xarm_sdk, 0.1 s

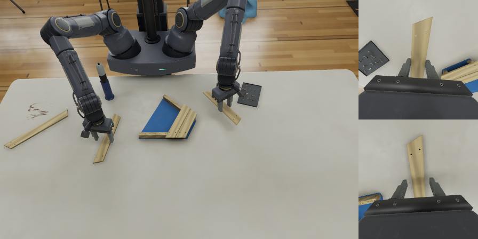R 587 -183 37, 0 -1 -100, -18 -98 1, 59. L 468 345 89, 2 5 -100, 53 -85 -3, 38. Base. Camera 1290 173 1011, -63 -2 -77, 1 100 -4
right.set_servo_cartesian([587.3, -183.5, 36.6, 179.7, 0.0, -10.4])
right.set_gripper_position(460)
left.set_servo_cartesian([467.8, 344.9, 88.6, -178.2, -2.3, 32.0])
left.set_gripper_position(295)
base.move(0.0, 0.0, 0.0)

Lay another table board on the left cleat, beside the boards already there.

right.set_servo_cartesian([587.2, -184.1, 32.2, 179.7, -0.1, -10.5])
left.set_servo_cartesian([474.2, 294.3, 86.9, -177.6, -2.2, 20.9])
left.set_gripper_position(249)
base.move(0.0, -0.2, 0.0)
